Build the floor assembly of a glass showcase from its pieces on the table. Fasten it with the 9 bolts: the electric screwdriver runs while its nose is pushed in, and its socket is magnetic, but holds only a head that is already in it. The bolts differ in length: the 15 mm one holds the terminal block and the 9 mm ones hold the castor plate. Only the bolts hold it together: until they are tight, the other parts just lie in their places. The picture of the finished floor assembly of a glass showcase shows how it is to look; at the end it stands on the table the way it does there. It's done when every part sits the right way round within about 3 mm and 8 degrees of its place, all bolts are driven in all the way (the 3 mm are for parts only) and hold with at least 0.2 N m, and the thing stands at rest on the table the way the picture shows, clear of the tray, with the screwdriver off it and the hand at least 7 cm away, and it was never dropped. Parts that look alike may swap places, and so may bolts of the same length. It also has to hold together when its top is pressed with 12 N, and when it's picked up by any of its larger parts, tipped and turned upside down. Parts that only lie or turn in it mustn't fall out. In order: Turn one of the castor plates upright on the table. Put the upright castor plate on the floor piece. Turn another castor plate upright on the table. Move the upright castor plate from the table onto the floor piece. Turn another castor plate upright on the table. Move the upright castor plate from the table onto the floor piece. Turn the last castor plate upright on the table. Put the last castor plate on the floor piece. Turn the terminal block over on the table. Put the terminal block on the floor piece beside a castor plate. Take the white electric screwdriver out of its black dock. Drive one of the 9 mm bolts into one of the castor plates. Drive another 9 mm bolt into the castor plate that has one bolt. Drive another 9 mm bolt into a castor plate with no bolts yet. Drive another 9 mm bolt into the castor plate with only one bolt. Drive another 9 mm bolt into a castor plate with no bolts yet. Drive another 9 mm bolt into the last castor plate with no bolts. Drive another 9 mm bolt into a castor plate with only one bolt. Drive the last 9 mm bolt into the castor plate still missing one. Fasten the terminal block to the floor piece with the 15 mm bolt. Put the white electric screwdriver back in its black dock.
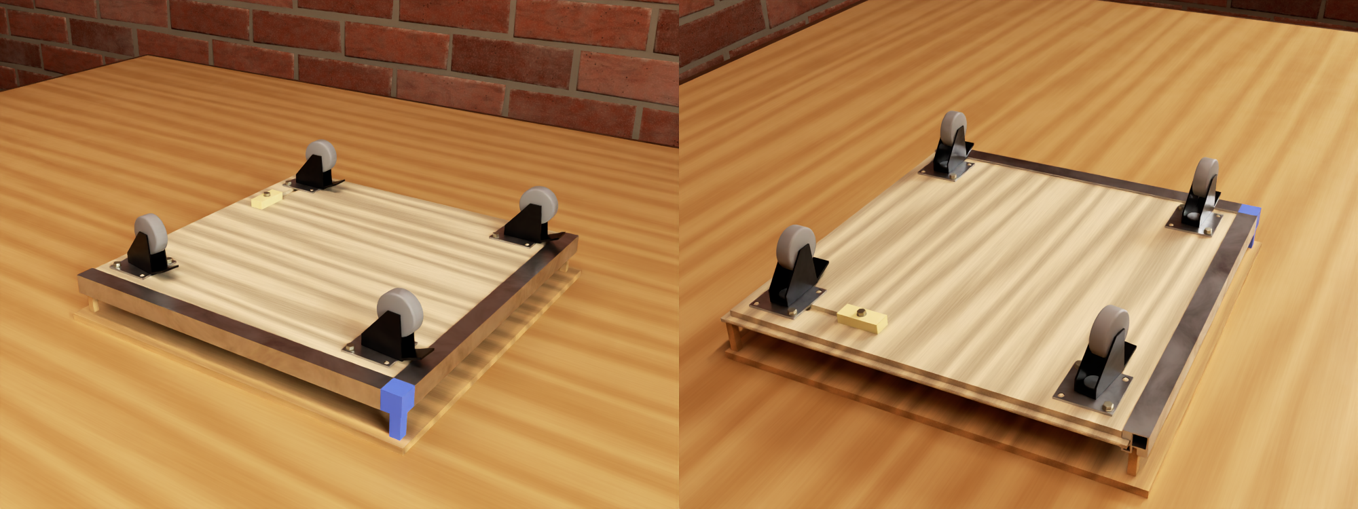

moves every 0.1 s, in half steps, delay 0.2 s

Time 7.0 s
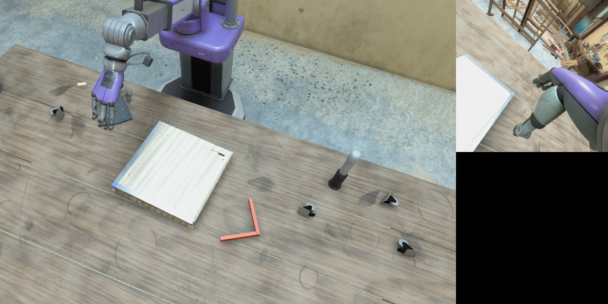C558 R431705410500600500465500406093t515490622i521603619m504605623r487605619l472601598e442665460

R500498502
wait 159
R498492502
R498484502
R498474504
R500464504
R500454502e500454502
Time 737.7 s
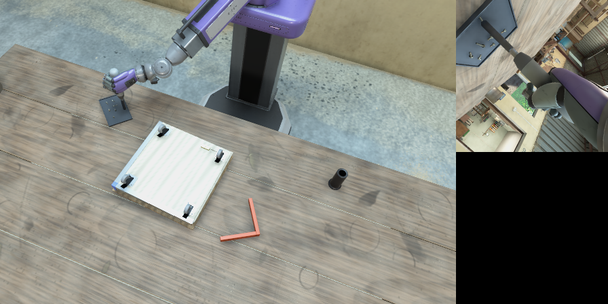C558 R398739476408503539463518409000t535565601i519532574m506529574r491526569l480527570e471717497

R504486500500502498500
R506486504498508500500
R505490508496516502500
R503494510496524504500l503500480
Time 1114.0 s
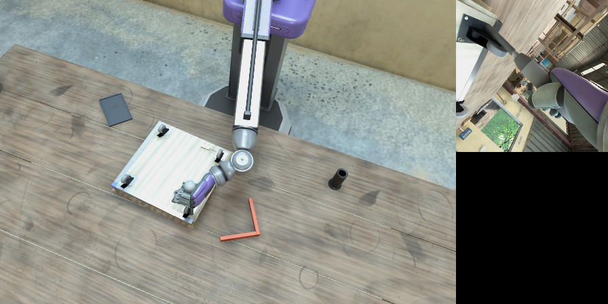C558 R471731358401506513488519403000t535565602i519532575m506529574r492526568l480527569e526713402

R500506500
hold
hold
hold
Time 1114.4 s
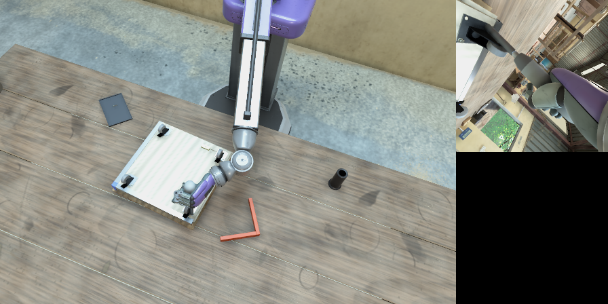C558 R471732358401506513488519403000t535565602i519532575m506529574r492526568l480527569e526713402

R500506502t499503499
hold
hold
hold
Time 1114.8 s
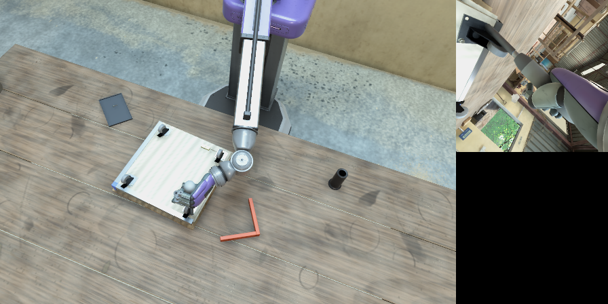C558 R471732358401506513488519403000t535566602i519532575m506529574r492526568l480527569e526713402

R502506502
Rt499502498
hold
R500506500
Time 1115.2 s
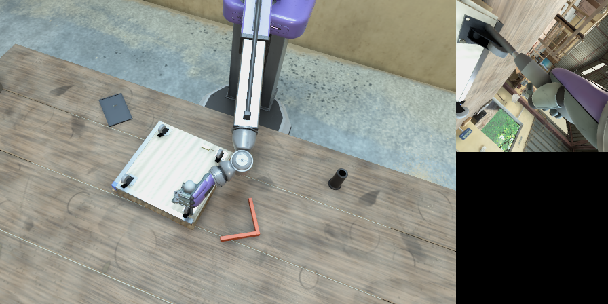C558 R471732358401506513488519403000t535566602i519532575m506529574r492526568l480527569e526713402

Rt499500500
hold
hold
Rt498501500
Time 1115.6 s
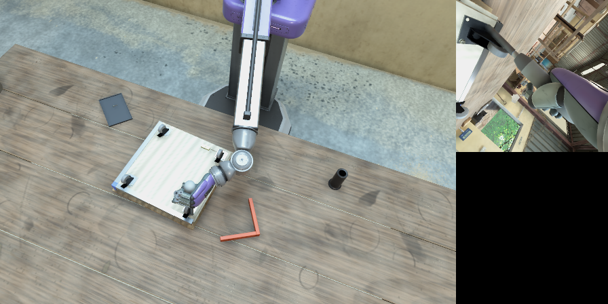C558 R471732358401507513488519403000t535565602i519532574m506529574r492526569l480527569e526713402

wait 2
R500504502t498501500r500502484
R500498500
R498490500
R500488502
R502490504t498502499
R502488502
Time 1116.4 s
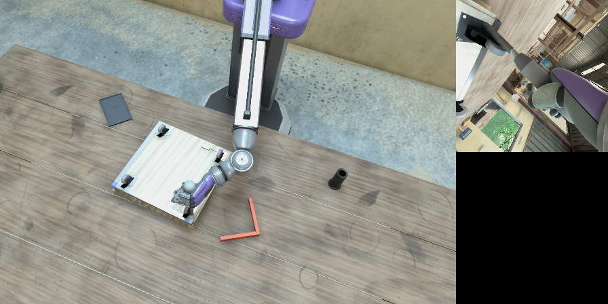C558 R471731358401506513488519403000t535565602i518532574m506529574r492526569l480527569e526712402

R500484502
R502480502
R504480500
hold
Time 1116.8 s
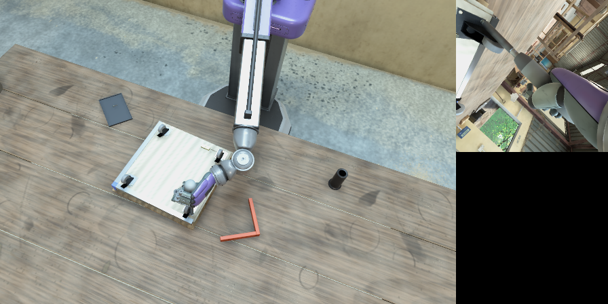C558 R471728358401505513488519403000t535565602i518532574m506529574r492526569l480527569e526710402

hold
R498496502
Rt497502499r500502483
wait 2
Rt498503498
hold
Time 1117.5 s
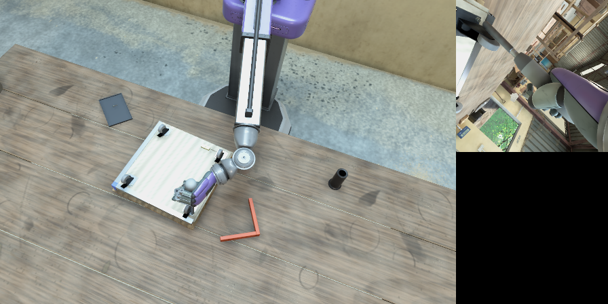C558 R472727357401505513488519403000t534565602i518532574m506529574r492526568l480527569e527709402

hold
hold
hold
Rr499502484
hold
hold
hold
Rt499502499
hold
hold
hold
hold
Rr500502483
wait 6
Rt498501500
hold
hold
hold
Rt498502499
hold
hold
hold
hold
hold
R500492502l502499482
R502482502
R504468502
R506450502r500503484
R499444512498500498500t499502498l502500482
R487446533496502498500
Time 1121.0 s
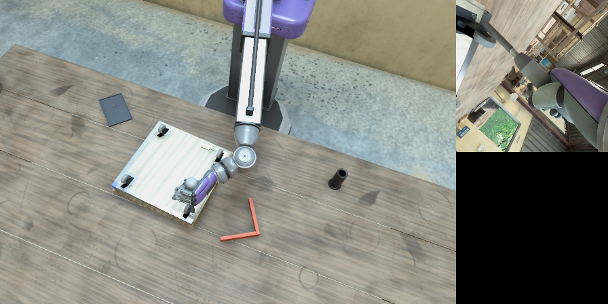C558 R472722357401505513488519403000t534565602i518532574m506529574r492526568l480527569e527704402

R471454554496506500500
R458464573496508502500
R449472582496508502500l503500482
R442478587496508500500t499501500
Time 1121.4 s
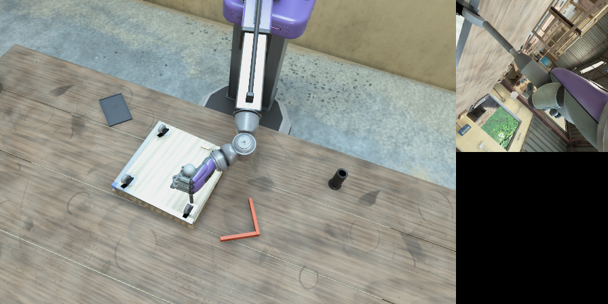C558 R469712365401505516486517403000t535566601i518532574m506529574r492526568l480527569e524696411

R440484589496510500500
R440488591496510500500
R442490589496510500500
R439494585498512500500
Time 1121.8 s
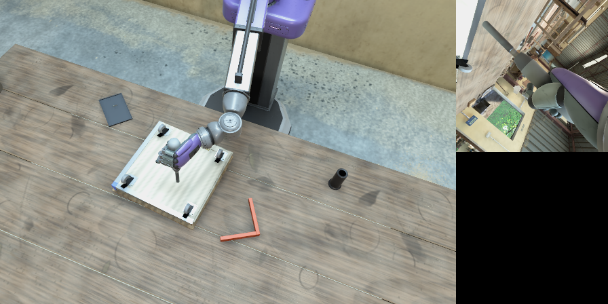C558 R456709384402505521480514403000t535565601i518532574m506529574r492526568l481527569e514694427

R437500585498514500500
R439504585498512500500l502499482
R440504587498512500500
R440506589500512500500
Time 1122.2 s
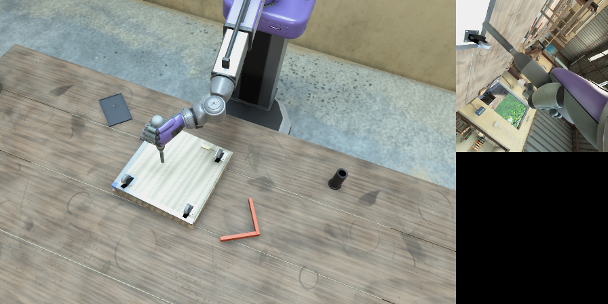C558 R443708403404504529472512405000t535565601i518532574m506529574r492526568l481527569e505694440

R440508591500514498500
R442508589500514498500t499501500
R442510589500514498500
R445514586500514498500
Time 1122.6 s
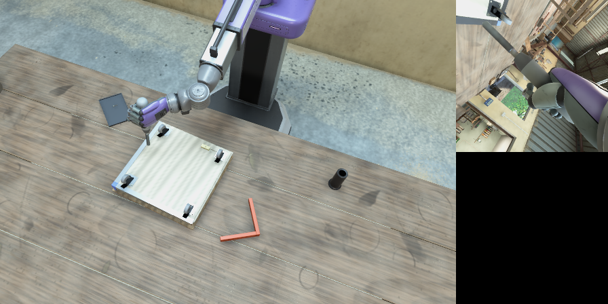C558 R431710422407504537463512408000t535565601i518532574m506529574r492526568l480527569e495696453

R445518584500514498500r499502484
R447518582500514498500
R447520580500516498500
R443524577502516498500t499502499
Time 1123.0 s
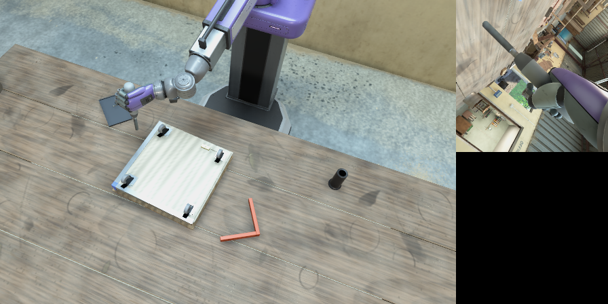C558 R419714440411504546455513412000t535565602i518532574m506529574r492526568l480527569e486699464

R439528577502514498500l503500482
R441532577500514496500
R447536576500516496500
R448540572502516496500
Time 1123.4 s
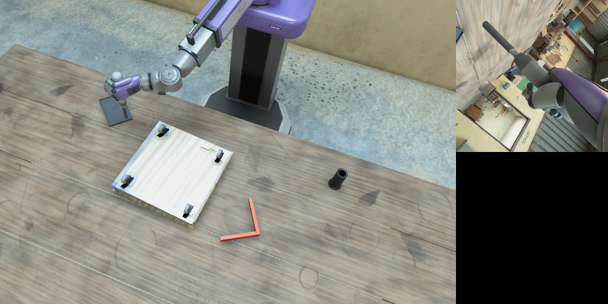C558 R406720458417504556445514418000t535565602i518532574m506529574r491526568l480527569e476704473

R448542570502514496500
R446544570502514496500
R451540562502512496500
R466530543500508496500l502500482
